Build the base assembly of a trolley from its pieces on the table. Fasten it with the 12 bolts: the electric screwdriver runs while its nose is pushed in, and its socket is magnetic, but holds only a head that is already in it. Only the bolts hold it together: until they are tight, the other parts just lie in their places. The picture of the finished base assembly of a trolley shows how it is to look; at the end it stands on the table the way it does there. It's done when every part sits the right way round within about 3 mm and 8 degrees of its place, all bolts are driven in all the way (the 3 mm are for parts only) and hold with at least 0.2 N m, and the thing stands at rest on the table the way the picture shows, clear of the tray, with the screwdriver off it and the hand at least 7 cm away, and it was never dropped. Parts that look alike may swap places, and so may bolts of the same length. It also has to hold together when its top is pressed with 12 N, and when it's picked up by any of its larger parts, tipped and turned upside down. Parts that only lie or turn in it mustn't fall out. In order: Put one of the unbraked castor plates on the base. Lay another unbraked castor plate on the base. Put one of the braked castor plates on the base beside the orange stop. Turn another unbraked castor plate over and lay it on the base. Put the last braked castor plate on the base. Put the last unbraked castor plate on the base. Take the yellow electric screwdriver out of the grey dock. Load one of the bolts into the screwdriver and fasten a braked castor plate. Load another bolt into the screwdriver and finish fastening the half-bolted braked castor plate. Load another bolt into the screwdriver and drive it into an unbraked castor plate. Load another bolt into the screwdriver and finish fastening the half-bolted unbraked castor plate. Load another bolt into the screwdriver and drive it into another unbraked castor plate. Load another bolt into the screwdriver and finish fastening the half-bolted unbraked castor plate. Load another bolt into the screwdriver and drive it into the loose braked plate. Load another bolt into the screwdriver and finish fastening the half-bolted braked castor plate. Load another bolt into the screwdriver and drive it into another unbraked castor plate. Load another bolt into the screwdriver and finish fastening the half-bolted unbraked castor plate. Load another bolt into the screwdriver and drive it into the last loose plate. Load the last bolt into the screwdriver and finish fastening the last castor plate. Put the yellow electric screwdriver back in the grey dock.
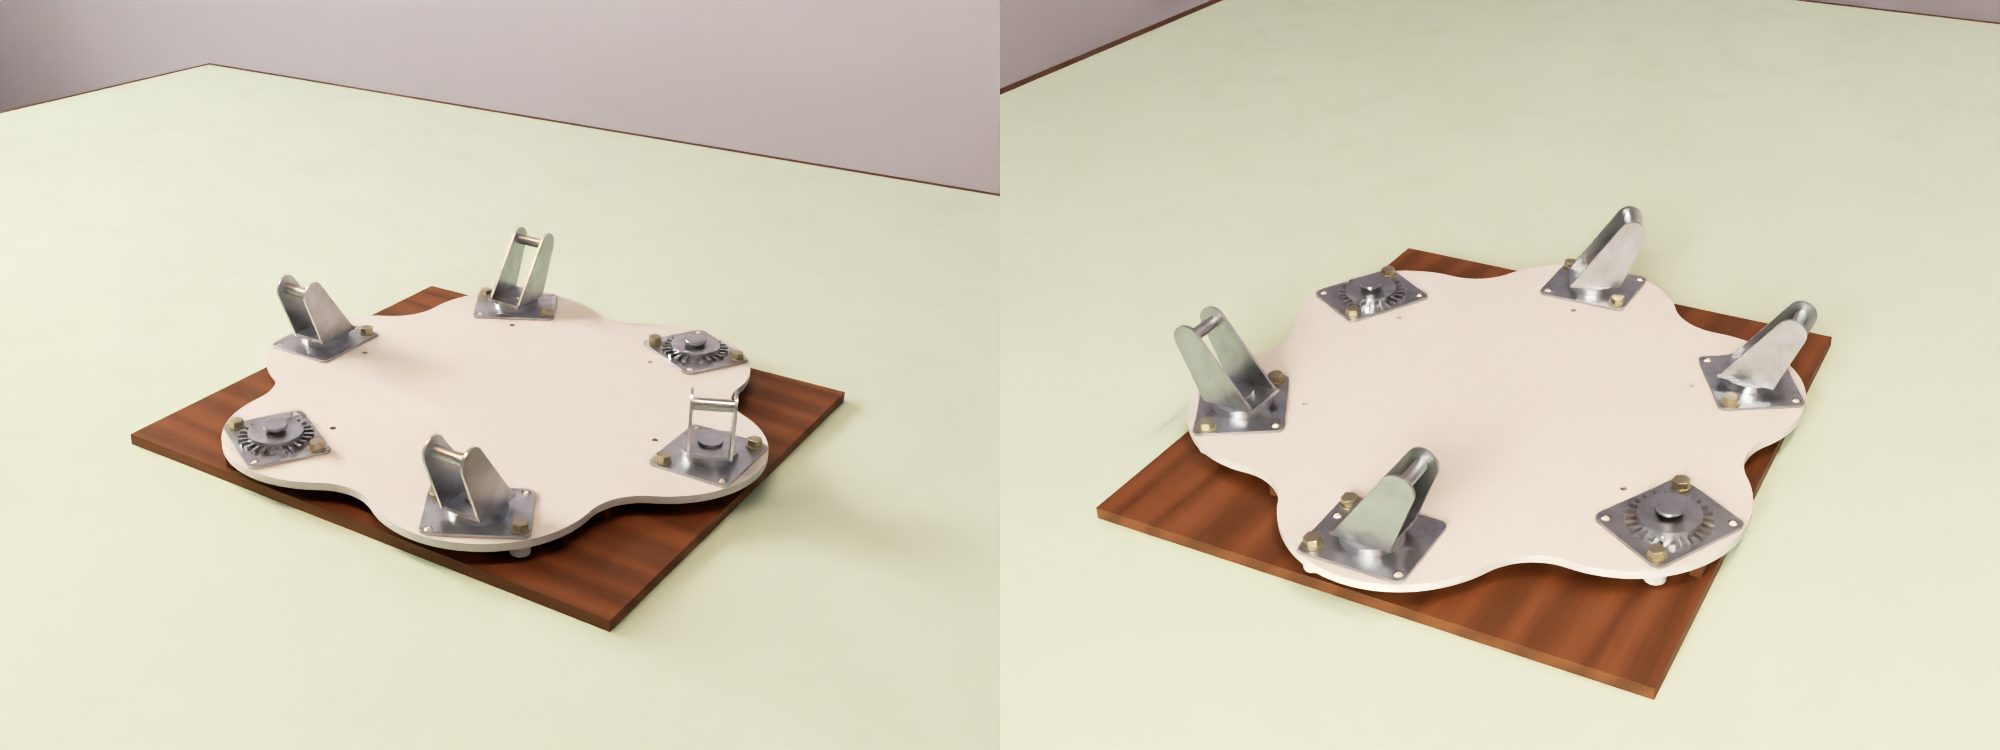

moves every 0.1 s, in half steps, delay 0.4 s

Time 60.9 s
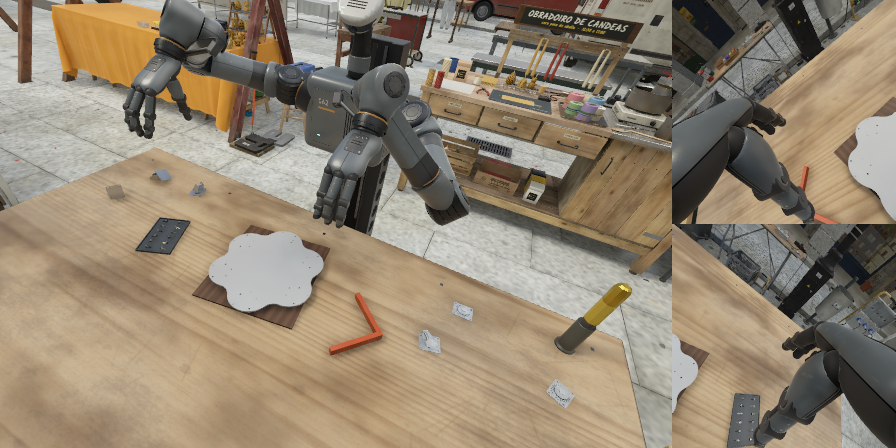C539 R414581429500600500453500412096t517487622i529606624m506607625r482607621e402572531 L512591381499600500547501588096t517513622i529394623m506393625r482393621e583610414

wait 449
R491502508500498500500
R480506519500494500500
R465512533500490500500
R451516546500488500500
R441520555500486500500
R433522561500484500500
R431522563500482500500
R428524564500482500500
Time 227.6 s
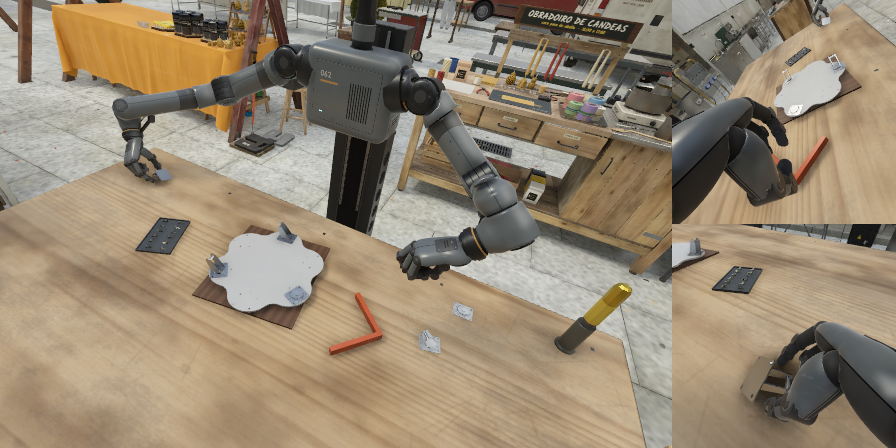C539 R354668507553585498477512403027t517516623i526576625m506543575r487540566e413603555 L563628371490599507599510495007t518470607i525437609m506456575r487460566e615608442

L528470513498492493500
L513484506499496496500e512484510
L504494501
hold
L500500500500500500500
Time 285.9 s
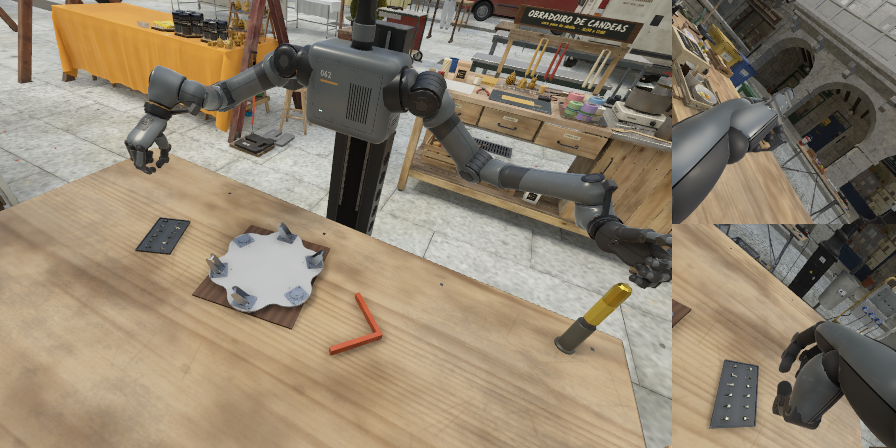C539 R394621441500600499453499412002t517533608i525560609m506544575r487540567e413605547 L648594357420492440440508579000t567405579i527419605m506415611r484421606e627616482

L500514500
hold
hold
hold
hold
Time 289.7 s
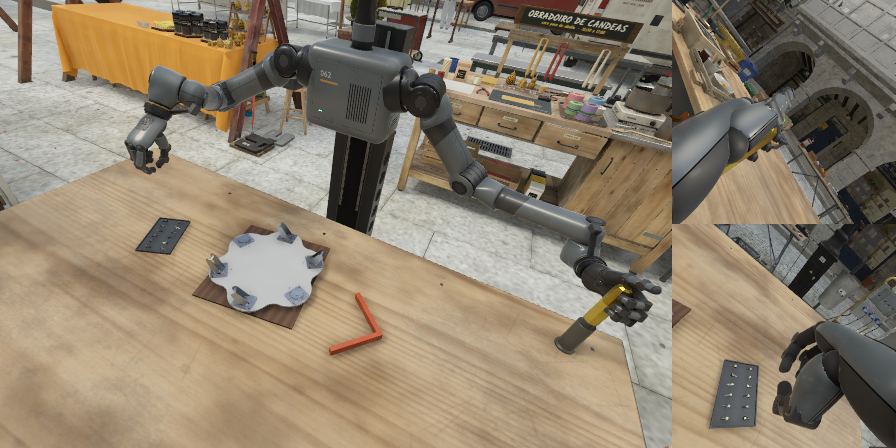C539 R394621441500600499453499412002t517533608i525560609m506544575r487540567e413605547 L653619352421488440439508579000t567405579i526437592m506437597r486441592e619622469

Li500500499m500500499
Li500501498m500500499r500500499
Lm500501498
L500502500i500502497m500501497
L499502498r500501497
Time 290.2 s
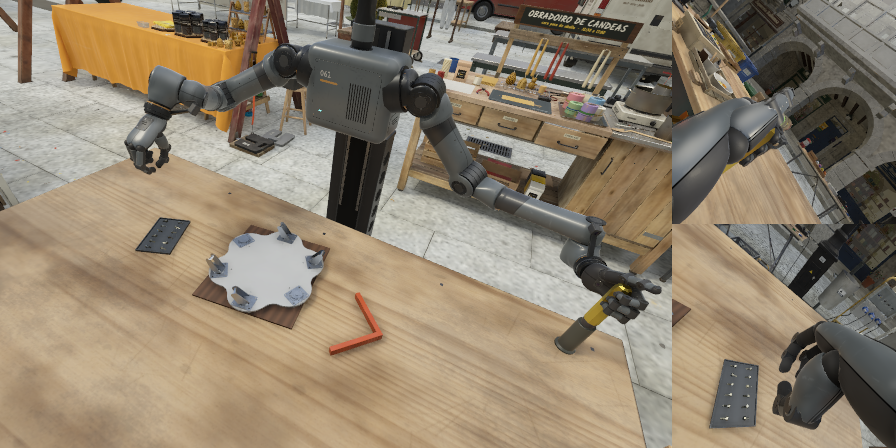C539 R394621441500600499453499412002t517533608i525560609m506544575r487540567e413605548 L652619352421488440439508579000t567405579i526442588m506448581r486450579e619622468

L501500496i500502496m500501496
L501500496i500502496r500501497
L499500496r500501497
Li500502497m500502496r500501497
L499500498500500500500r500501497
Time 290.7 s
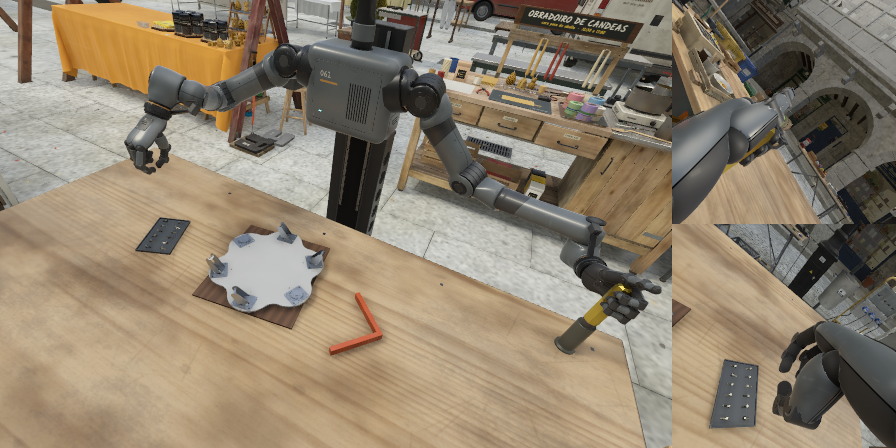C539 R394621441500600499453499412002t517533608i525560609m506544575r487540567e413605548 L652619352421488440439508579000t568405579i525444585m506448582r486449579e619622468

L499500496i500502497r500501497
Lm500501496r500501497
Li500502496m500501496r500501497
L500500500r500501497
Lm500501496
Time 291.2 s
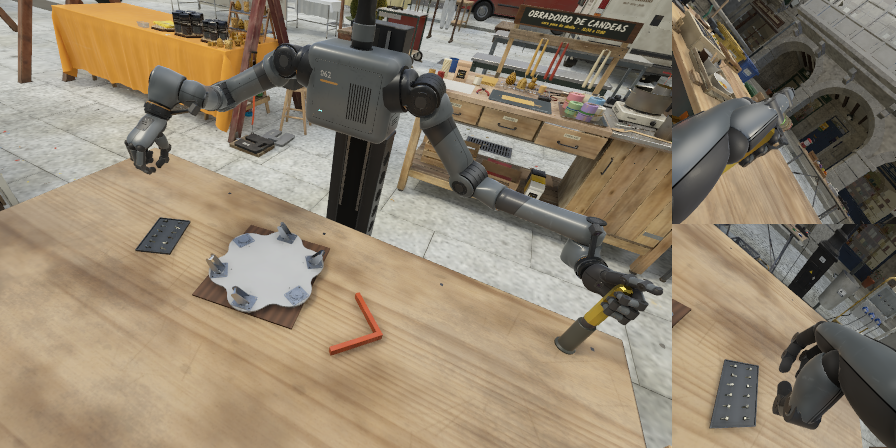C539 R394621441500600499453499412002t517533608i525560609m506544575r487540567e413605547 L652619351421488440439508579000t568405579i525445584m506449581r486451578e619621468

Li500502496r500501497
hold
Lm500501496
Lr500501497
Li500502496
L500498500m500501496e507496504
L500492500
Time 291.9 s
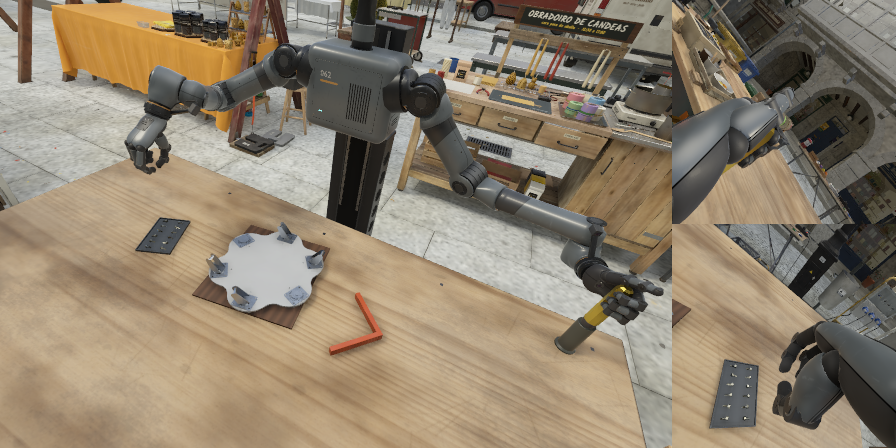C539 R394621441500600499453499412002t517533608i525560609m506544575r487540567e413605547 L652619351421488440439508579000t568405579i525446583m506450580r486452577e619621468

L500486500
L498480501i500502496m500501496r500501497
L498478501
L498480501m500501496r500501496
L499486502i500502496
L500492500m500501495
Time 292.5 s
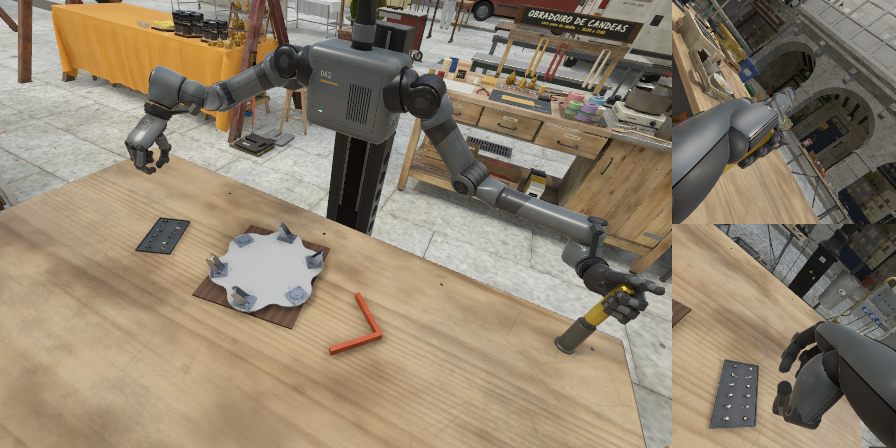C539 R394621441500600499453499412002t517533608i525560609m506544575r487540567e413606547 L653617351421487440439507579000t568406579i525447582m506451580r487453577e620621469

L500496500501500498500r500501496
hold
Li500502496m500501495
hold
Lr500501496
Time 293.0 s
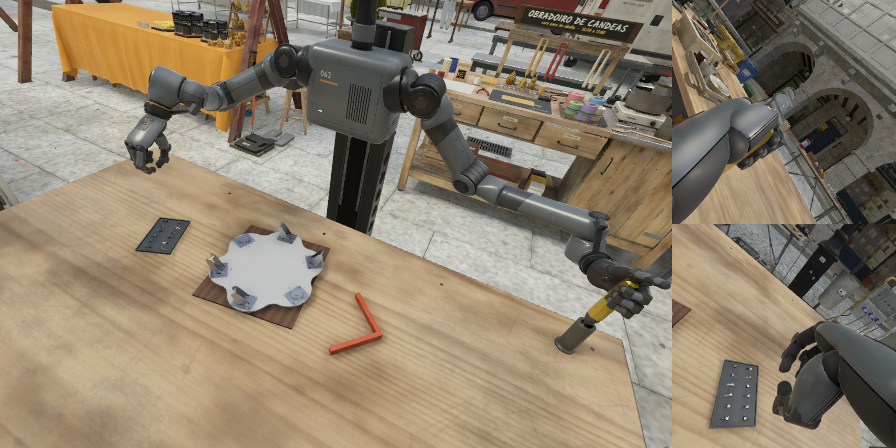C539 R394621441500600499453499412002t517533608i525560609m506544575r487540567e413605547 L652614351421487440439508579000t568406579i525448582m506452579r487454576e621621470

hold
L500494500
L500478500r500500496
L500460500m500500495
L498446501
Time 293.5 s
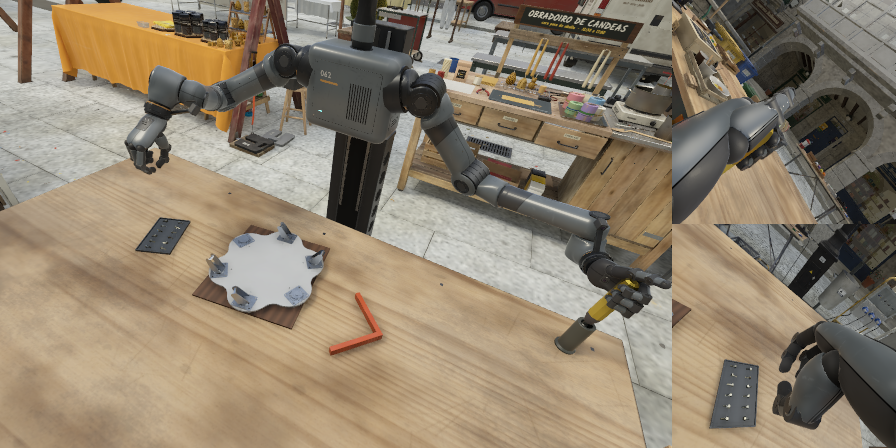C539 R394621441500600499453499412002t517533608i525560609m506544575r487540567e413605547 L652614351421488440439508579000t568406579i525450581m506453578r487456575e621620470

L498436501
L499432502m500500495r500500496
L499432502
L493434502
L484440504501504498500i500501496e521480515
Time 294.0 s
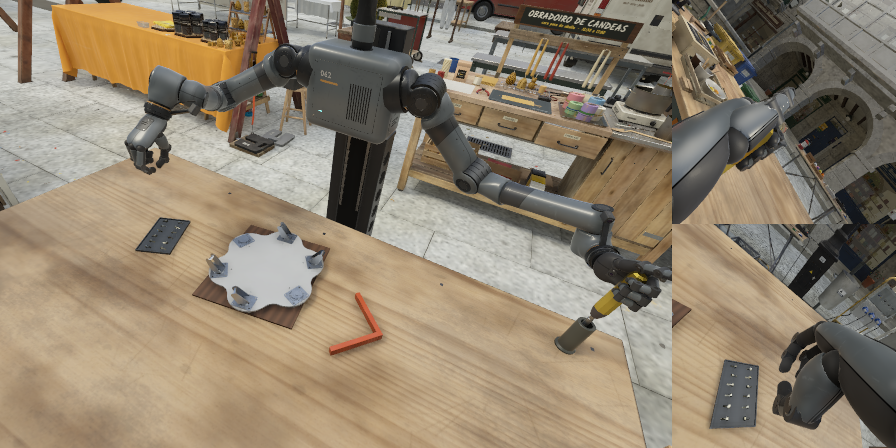C539 R394621441500600499453499412002t517533608i525560609m506544575r487540567e413605547 L652607351421488440439508579000t569406579i525450581m506454578r487457575e622619471

L462456509500510500500m500500495r500500496
L439472515500514500500
L423488518500518500500
L417496519499520498500i500501496m500500495
L417500519499520498500r500500496e492510519
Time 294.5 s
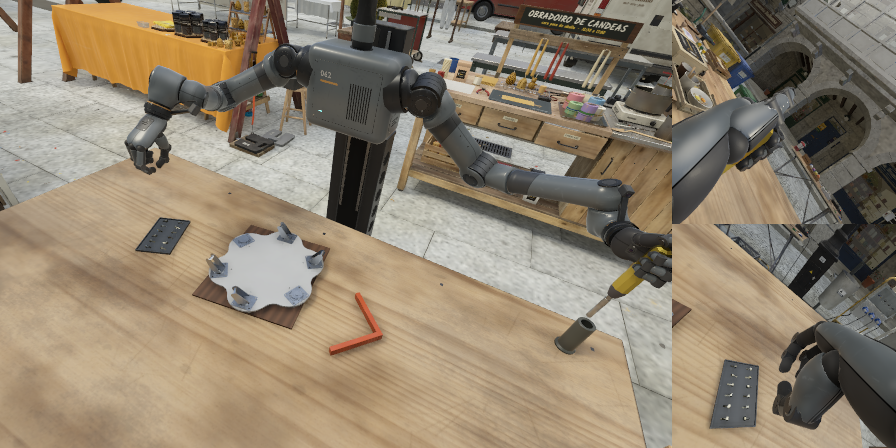C539 R394621441500600499453499412002t517533608i525560609m506544575r487540567e413606547 L651589351420488441440508580000t569406579i525450581m506454578r487457575e628615474

L419498519500520500500
L419500519500520500500m500500495
L416498521501520498500i500501496
L414500520501520498500r500500496e495506511
L417498519498520499500
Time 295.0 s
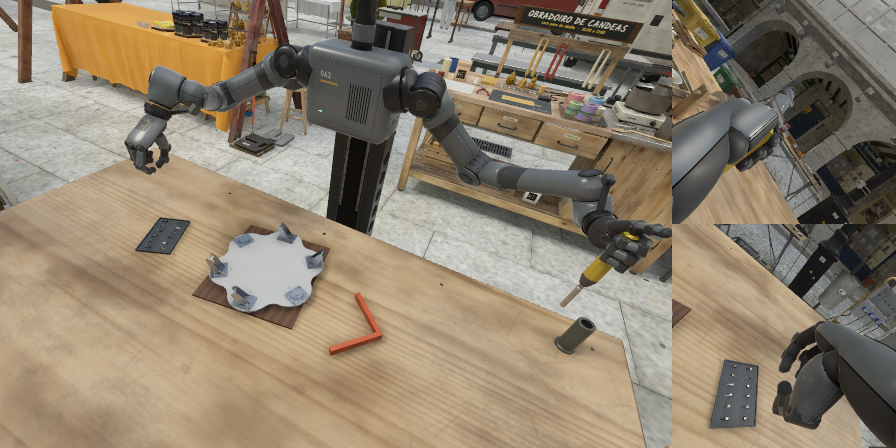C539 R394621441500600499453499412002t517533608i525560609m506544575r487540567e413605547 L630586356412488455454508588000t569406579i525450581m506454578r487457574e626617480

L419498519498520499500m500500495
L417500519501520498500i500501496e497504503
L417500519501520498500
L419498519498520499500r500500496
L417498519498520499500e495504494
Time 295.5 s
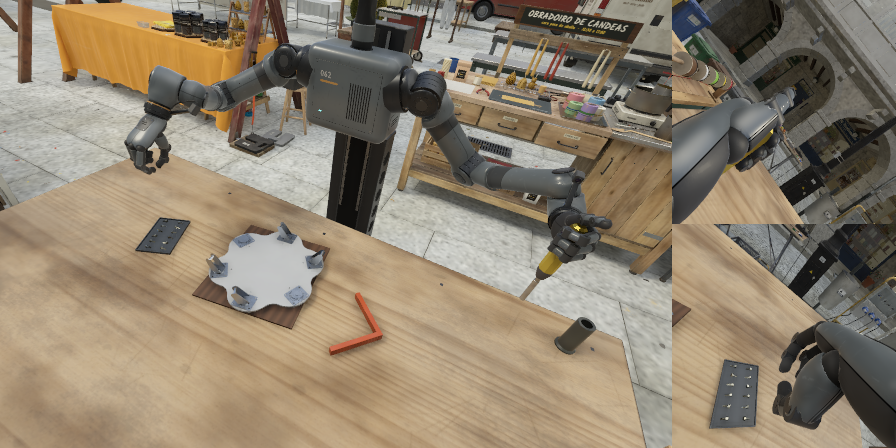C539 R394621441500600499453499412002t517533608i525560609m506544575r487540567e413605547 L607586362405487472471508595000t569406579i525451581m506455577r487458574e624620483

L415500518501520498500i500501496
L417498519501520498500r500500495
L419498519498520499500m500500495
L419498517498518499500
L420498515501518498500e498500480
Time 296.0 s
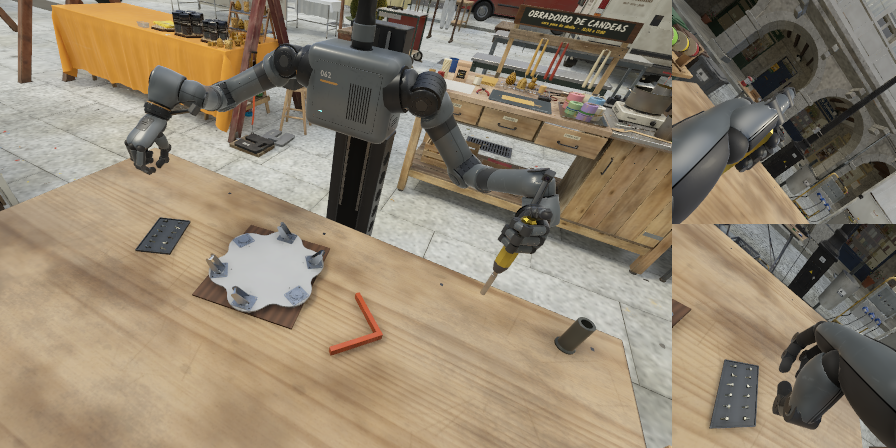C539 R394621441500600499453499412002t517533608i525560609m506544575r487540567e413606547 L581587368401486492491509599000t569406579i525451581m506455577r487458574e622622482

L418498517501520498500e499498477
L415498518500520500500m500500495
L417498519498518499500
L417500519499518498500i500501496e492498470
L417500519499520498500m500500494
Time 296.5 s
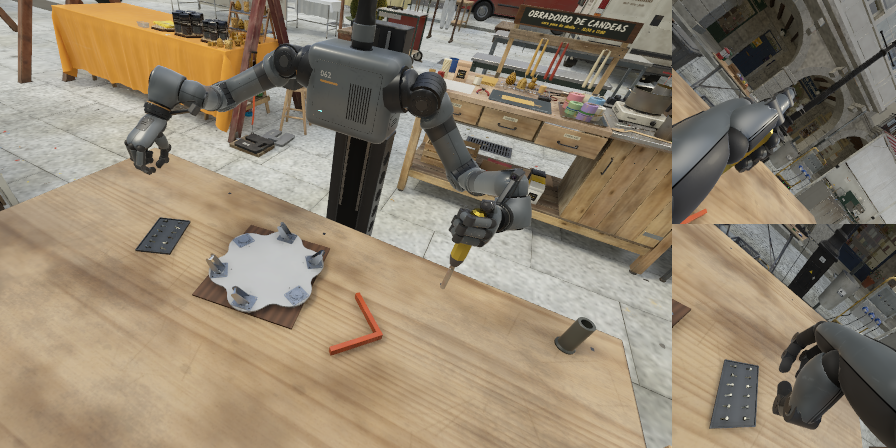C539 R394621441500600499453499412002t517533608i525560609m506544575r487540567e413606547 L560587373401486509507509599000t569406579i525451581m506455577r487458573e620623479

L417498519500520500500
L416498521500518500500
L416498521499518498500e484498462
L417498519499518498500
L417498519500518500500r500500495
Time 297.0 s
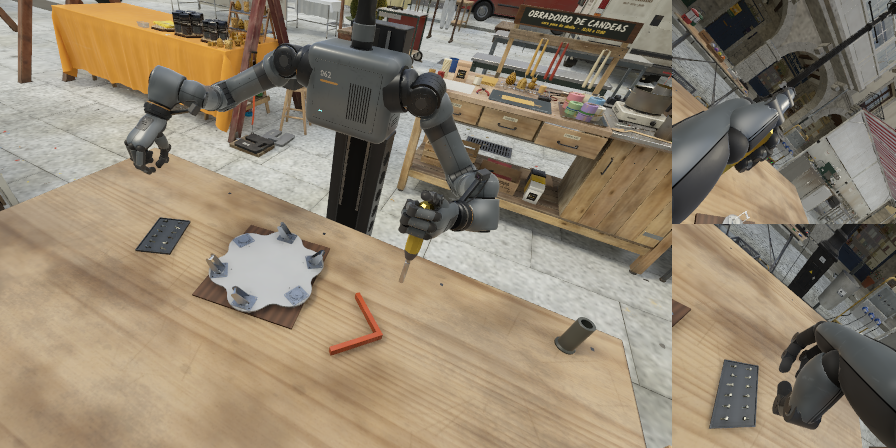C539 R394621441500600499453499412002t517533608i525560609m506544575r487540567e413605547 L537587379405486527526510596000t569406579i525451580m506456577r487458573e616624470

L417498519500518500500
L419498519498518499500e470498455
L426500517498516499500i500501496
L437500514499514498500
L455498511499510498500
